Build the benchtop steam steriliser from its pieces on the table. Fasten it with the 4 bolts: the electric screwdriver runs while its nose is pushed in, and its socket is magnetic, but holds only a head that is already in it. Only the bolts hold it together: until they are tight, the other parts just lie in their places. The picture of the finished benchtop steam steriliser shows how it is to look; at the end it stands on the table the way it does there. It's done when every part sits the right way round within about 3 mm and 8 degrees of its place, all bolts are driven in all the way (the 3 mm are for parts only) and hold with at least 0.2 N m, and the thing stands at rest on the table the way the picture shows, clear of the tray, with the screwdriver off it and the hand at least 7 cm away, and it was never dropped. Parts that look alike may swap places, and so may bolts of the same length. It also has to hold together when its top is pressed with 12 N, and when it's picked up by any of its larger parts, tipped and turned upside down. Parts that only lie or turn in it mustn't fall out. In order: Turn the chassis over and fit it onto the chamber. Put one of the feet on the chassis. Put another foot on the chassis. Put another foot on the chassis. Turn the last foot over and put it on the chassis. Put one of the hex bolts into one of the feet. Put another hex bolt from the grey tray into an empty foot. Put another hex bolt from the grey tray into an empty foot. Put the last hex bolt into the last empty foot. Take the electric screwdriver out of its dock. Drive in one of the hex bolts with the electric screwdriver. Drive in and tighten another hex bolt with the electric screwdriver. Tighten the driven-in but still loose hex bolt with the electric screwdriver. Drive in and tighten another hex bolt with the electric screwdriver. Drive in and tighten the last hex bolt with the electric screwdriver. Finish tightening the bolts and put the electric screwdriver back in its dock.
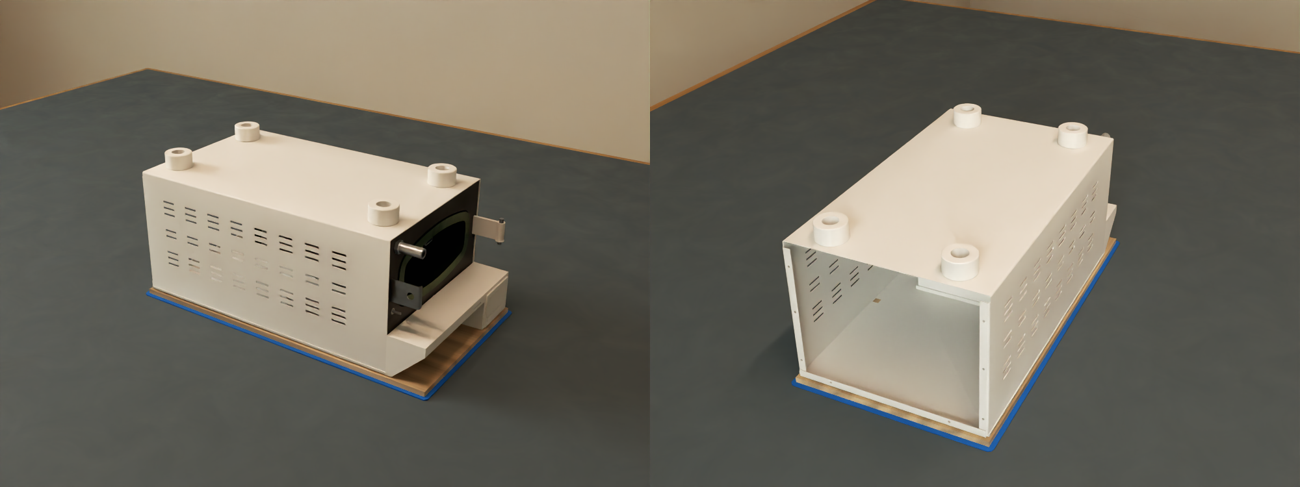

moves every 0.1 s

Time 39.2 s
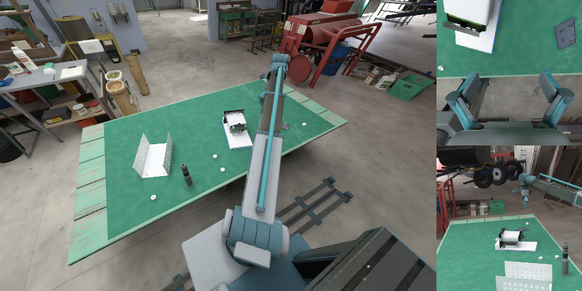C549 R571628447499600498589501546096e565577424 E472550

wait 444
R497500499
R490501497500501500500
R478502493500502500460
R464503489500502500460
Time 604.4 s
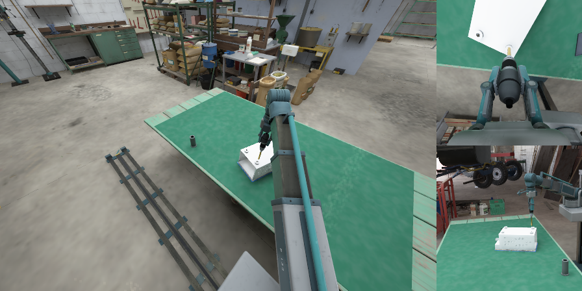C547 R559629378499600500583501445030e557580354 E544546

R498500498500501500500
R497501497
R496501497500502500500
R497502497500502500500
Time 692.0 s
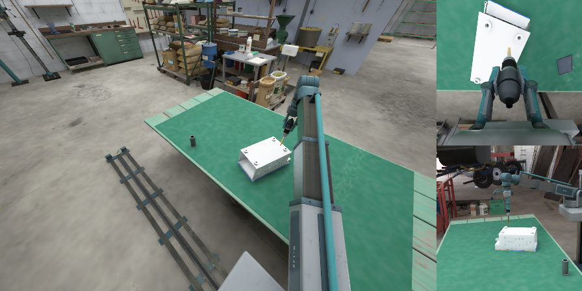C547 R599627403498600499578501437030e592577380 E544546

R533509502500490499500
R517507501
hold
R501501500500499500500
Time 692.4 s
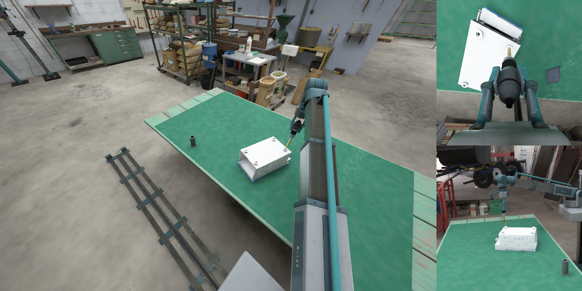C547 R607630404499600499583500444030e600579381 E544546

hold
hold
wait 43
R500499499500501500500
R500499498500503500500
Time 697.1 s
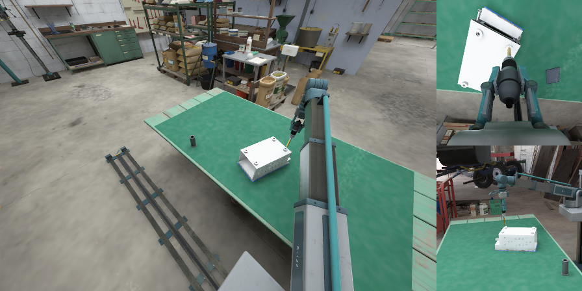C547 R607630404499600499583501445030e600579381 E544546

R499500497501506500500
R498501496501509500500
R497503496500512500500
R497504496500513500500
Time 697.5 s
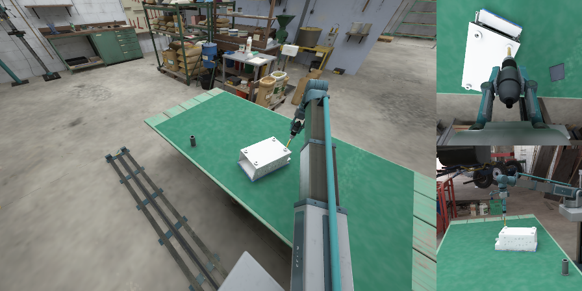C547 R607631403499600500577501437030e599580379 E544546

R498504497500513500500
R499503499501511500500
R500502500500508500500
R500501500
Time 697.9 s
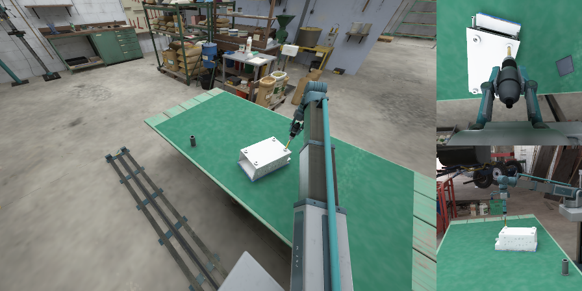C547 R606632402499600501568501427030e599581378 E544546

R500500500500502500500
hold
hold
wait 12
R500501500
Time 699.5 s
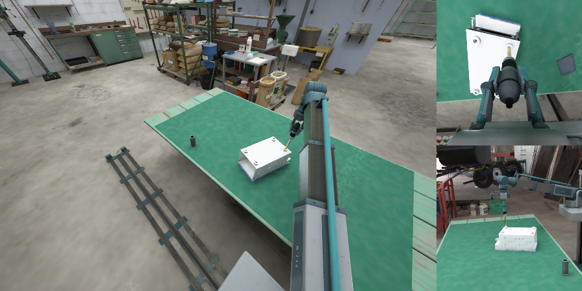C547 R606632402499600501567501425030e599582378 E544546

R499504500
R498506501499500499500
R498506501
hold
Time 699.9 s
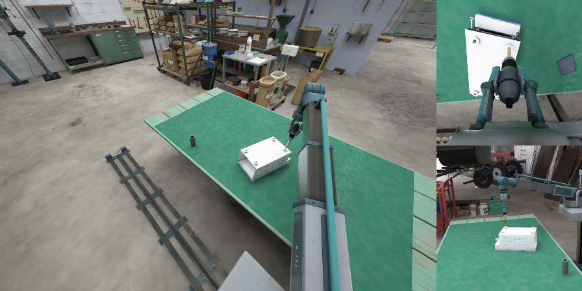C547 R606634402500600500567500426030e598583379 E544546

hold
hold
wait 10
R499498501499500499500
hold
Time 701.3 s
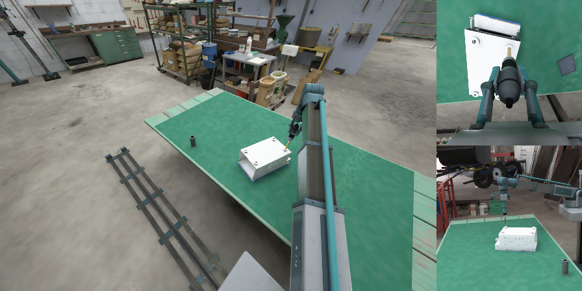C547 R606635402500600500567500425030e598584379 E544546

hold
hold
hold
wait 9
R500501500
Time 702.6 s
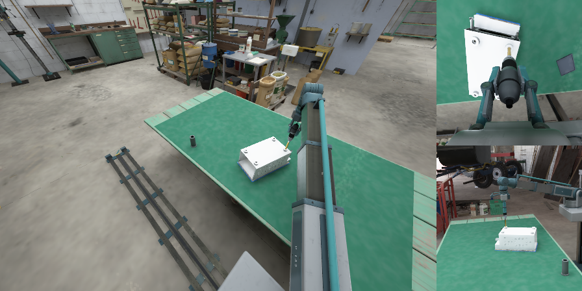C547 R606634403501600499567499425030e597583380 E544546

R500502500
hold
hold
hold
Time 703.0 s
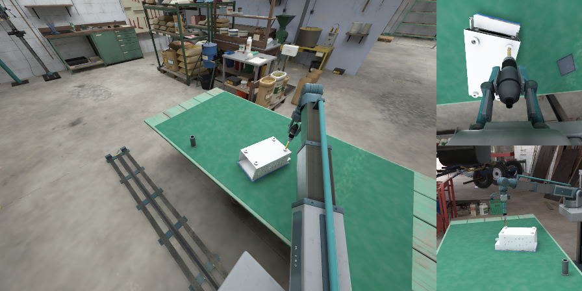C547 R606635403501600499567499425030e597584380 E544546

hold
hold
hold
hold
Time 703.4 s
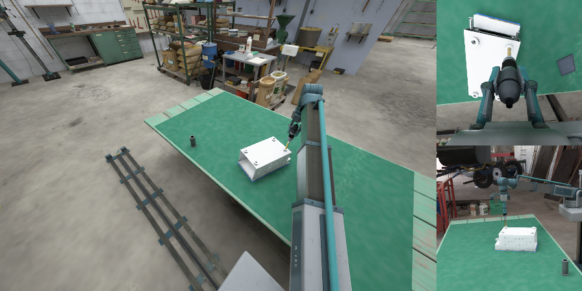C547 R606635403501600499567499425030e597584380 E544546

hold
hold
hold
hold
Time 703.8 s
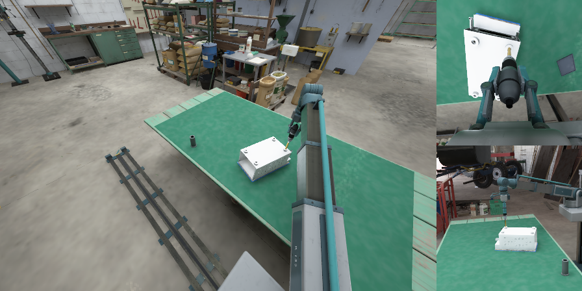C547 R606635403501600499567499425030e597584380 E544546

hold
hold
hold
hold
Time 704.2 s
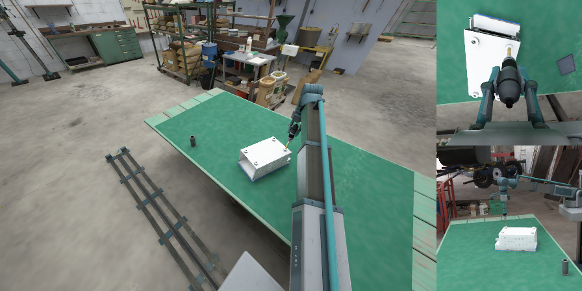C547 R606635403501600499567499425030e597584380 E544546

hold
hold
hold
hold
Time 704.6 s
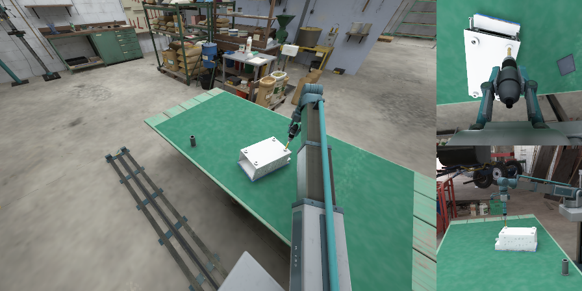C547 R606635403501600499567499425030e597584380 E544546

hold
hold
hold
hold
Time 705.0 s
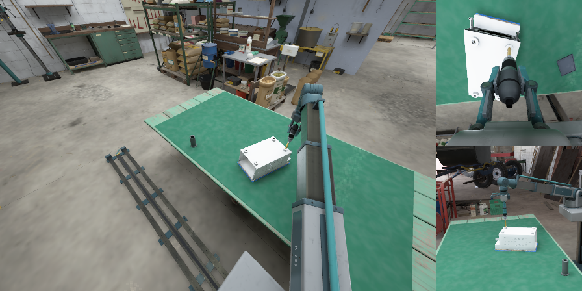C547 R606635403501600499567499425030e597584380 E544546

hold
hold
hold
hold
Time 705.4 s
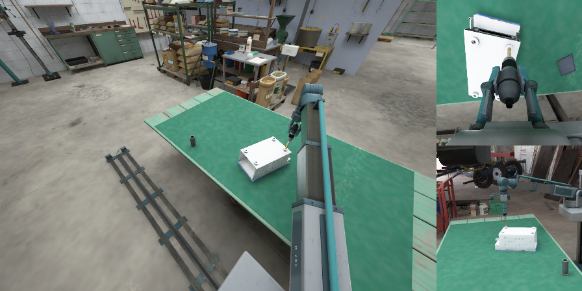C547 R606635403501600499567499425030e597584380 E544546

hold
hold
hold
hold
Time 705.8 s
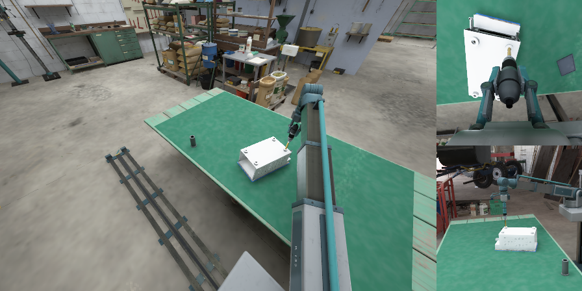C547 R606635403501600499567499425030e597584380 E544546

hold
hold
hold
R500500500
